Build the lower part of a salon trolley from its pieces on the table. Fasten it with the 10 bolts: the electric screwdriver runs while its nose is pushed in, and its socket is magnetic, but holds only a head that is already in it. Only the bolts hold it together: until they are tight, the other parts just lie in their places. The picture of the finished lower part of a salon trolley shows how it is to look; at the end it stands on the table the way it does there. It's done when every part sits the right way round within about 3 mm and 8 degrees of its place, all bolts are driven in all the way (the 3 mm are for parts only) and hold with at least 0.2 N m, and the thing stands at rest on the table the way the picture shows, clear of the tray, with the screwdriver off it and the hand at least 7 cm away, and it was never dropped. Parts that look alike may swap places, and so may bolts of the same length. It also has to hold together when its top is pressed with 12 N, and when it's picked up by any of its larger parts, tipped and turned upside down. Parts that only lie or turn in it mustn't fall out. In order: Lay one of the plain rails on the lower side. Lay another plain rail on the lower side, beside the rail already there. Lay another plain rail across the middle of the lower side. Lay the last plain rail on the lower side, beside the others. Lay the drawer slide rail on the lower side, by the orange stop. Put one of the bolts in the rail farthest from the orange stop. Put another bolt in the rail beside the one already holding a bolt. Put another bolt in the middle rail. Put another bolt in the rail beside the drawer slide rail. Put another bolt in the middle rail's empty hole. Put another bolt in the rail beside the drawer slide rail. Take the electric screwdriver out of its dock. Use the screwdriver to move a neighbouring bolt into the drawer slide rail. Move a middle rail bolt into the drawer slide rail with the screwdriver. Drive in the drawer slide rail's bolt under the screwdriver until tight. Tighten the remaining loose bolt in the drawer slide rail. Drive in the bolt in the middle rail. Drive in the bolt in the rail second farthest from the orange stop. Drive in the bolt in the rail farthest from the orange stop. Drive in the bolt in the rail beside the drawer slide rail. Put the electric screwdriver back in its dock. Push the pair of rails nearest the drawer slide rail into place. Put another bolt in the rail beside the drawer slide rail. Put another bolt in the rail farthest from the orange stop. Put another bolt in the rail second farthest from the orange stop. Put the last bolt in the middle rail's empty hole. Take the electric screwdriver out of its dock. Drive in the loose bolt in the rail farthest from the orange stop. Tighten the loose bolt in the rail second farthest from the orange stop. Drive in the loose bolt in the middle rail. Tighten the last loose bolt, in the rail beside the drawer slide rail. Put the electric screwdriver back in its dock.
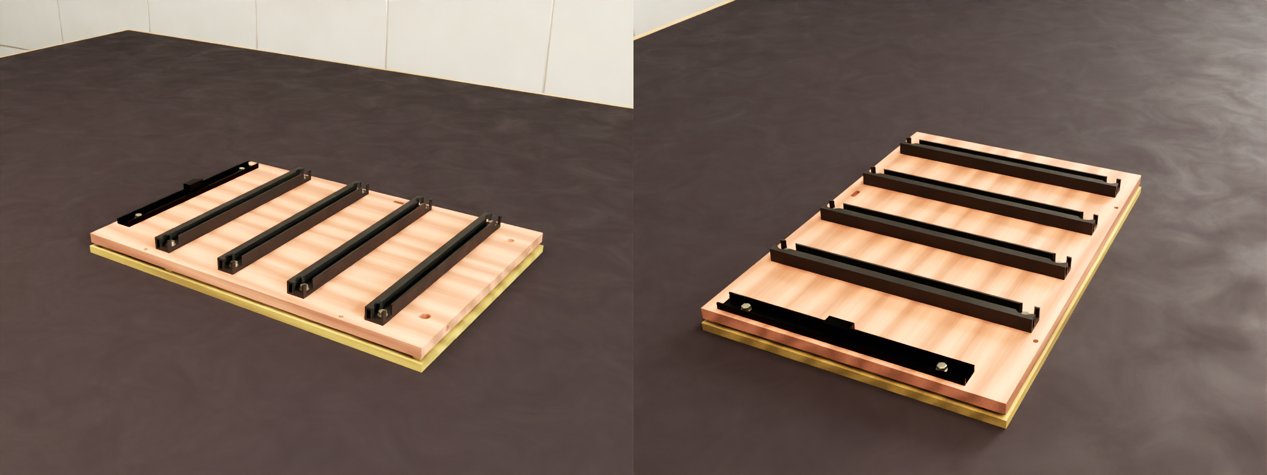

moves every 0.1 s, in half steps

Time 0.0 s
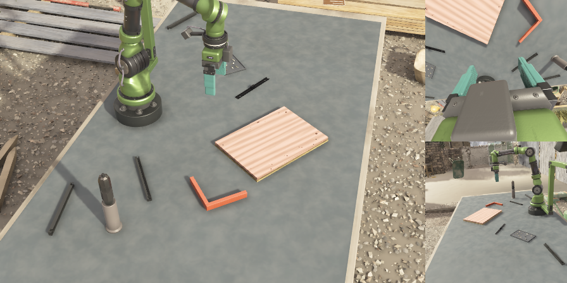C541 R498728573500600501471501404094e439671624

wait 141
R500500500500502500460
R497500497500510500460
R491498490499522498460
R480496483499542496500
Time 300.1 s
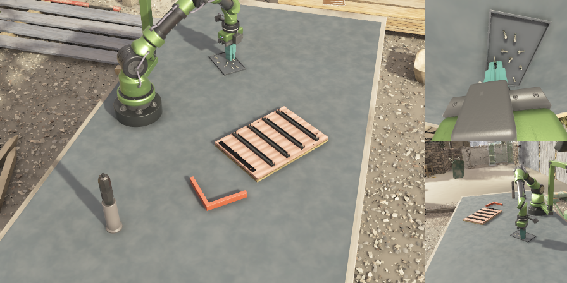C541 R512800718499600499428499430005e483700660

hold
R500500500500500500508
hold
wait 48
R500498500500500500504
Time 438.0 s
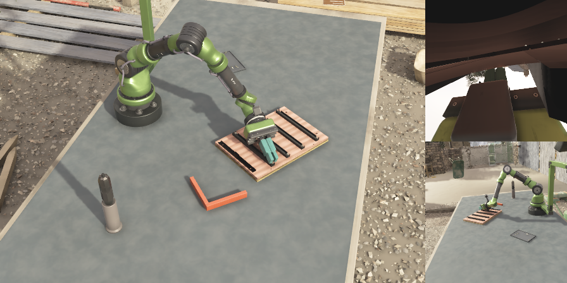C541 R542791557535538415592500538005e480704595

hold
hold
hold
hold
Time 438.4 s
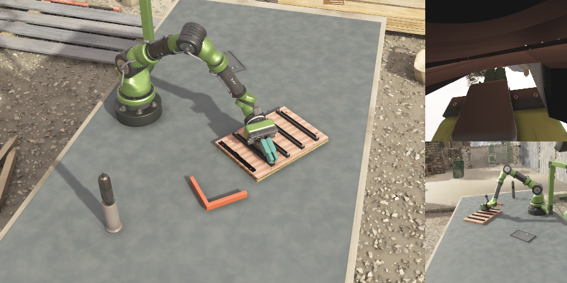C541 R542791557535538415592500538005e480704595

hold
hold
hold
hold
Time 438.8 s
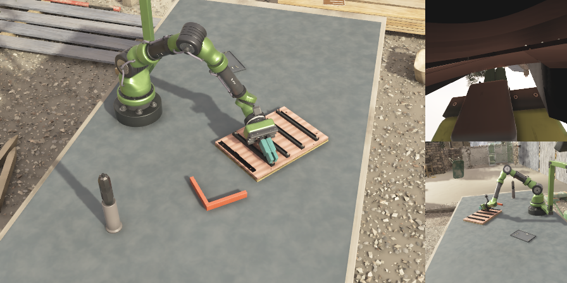C541 R542791557535538415592500538005e480704595

hold
hold
hold
hold
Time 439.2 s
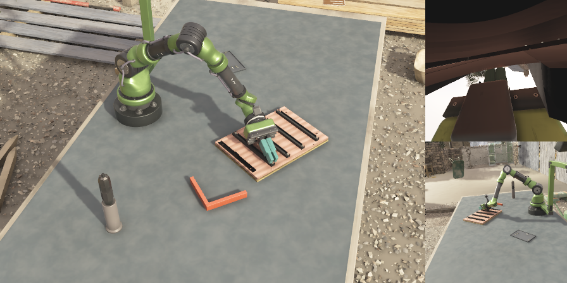C541 R542791557535538415592500538005e480704595

hold
hold
hold
hold
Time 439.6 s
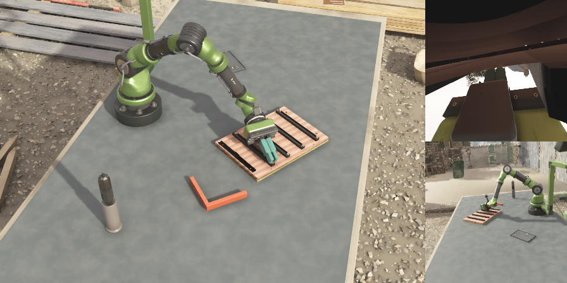C541 R542791557535538415592500538005e480704595

hold
hold
hold
hold
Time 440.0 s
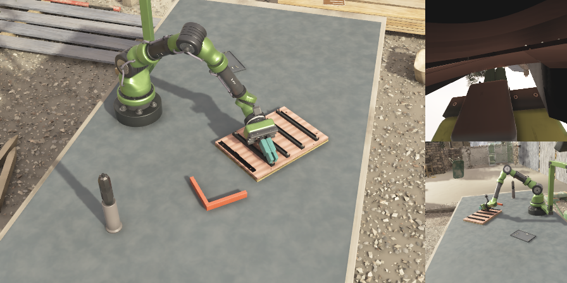C541 R542791557535538415592500538005e480704595

R500500500500500500514
R500500500500500500505
hold
hold
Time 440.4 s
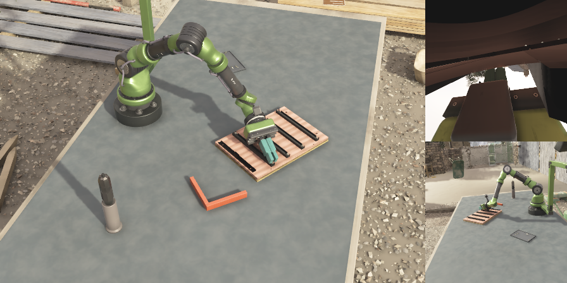C541 R542791557535538415592500538008e480704595

hold
R500496500
R500490500
R498478501
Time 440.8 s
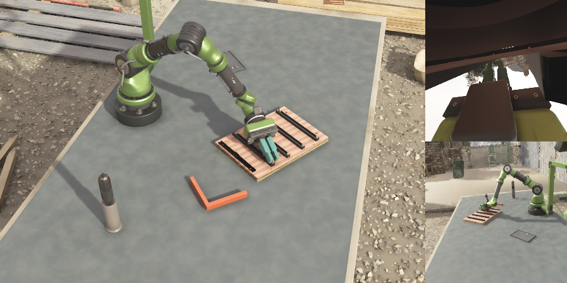C541 R542790557535538415592500538010e480703595

R493462498503504501540
R481442491505510503540
R464428484509520503540e448446508
R448420480516528504535
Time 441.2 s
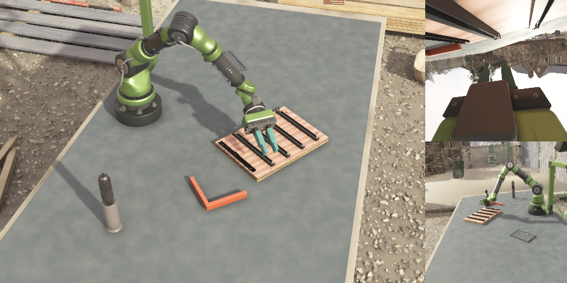C541 R538778556528542414595500531032e473695597

R437420478520536504500
R431418479523538506500
R431418481524538503500
R433418481523540501500e441462520
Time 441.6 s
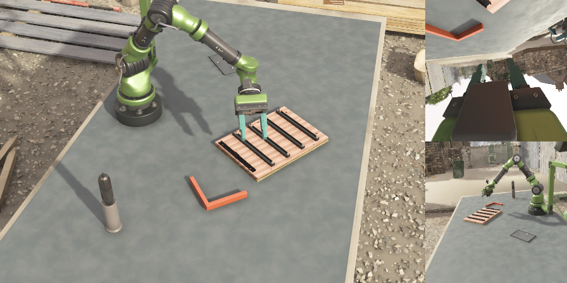C541 R524761551504556417600500505052e459683602

R434418476523540499500
R434416476524540497500
R433414479524540497500
R431418481524540495500
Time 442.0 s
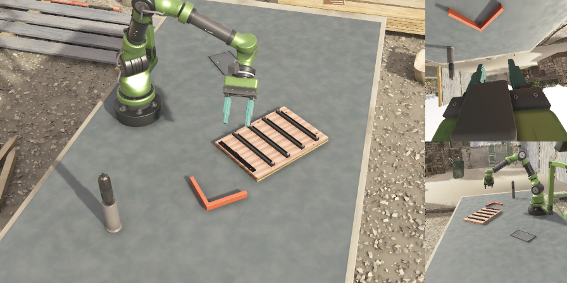C541 R510743547483570431597500476052e449677606

R427426481523542493500
R420444477526548488500
R410468473529554485500
R403490469530560480500
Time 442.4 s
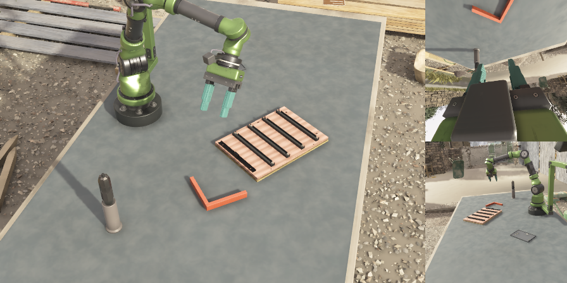C541 R493731542470584454583500445052e444675607

R402504467528564477500e486502488
R402508467525566471500e487500493
R402506467522564468500e486500496
R401506466517564466500e483500493
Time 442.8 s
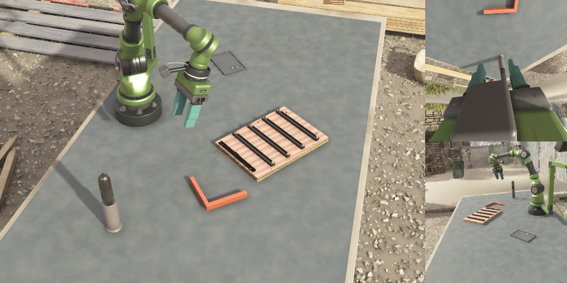C541 R476732536472594482554500416052e440676605

R407504464514564464500e484502488
R408502461510564464500e485504486
R410504459505564463500e485504486
R409508455499564463500e485504486
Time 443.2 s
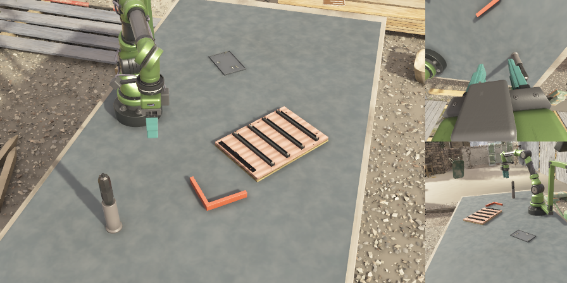C541 R453733527498600501503501400052e437676602

R408512453495564462500e486506483
R410512452491564463500e489506485
R410514452487564464500e491506486
R414514453483562465500e495506485
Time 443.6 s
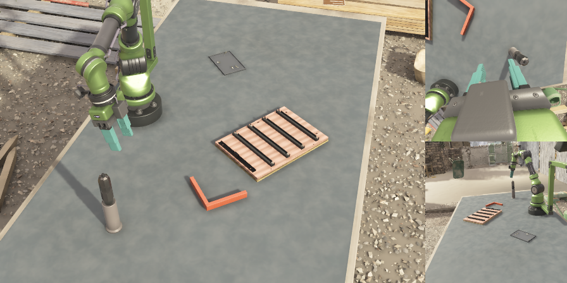C541 R434735516524597489457501410052e435678599

R416514451480558470500e501510483
R434520456483546478500e508512479
R460528466487532485500e512514479
R485530478491516492500
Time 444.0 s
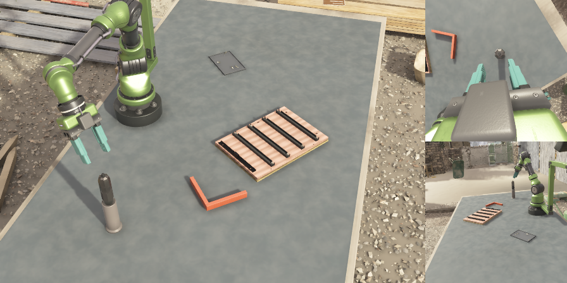C541 R420740507533589469429501429052e436680594

R496526487e514510485
R502516493
hold
hold
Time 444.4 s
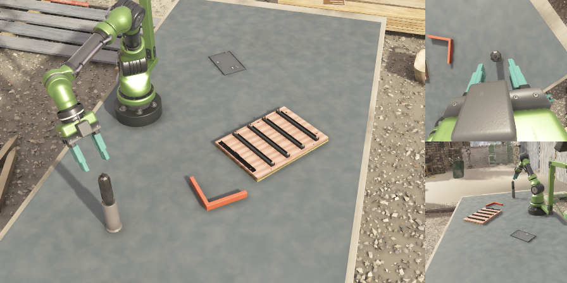C541 R420743505533588466428501431052e438682592

hold
hold
hold
R500500500500502500500
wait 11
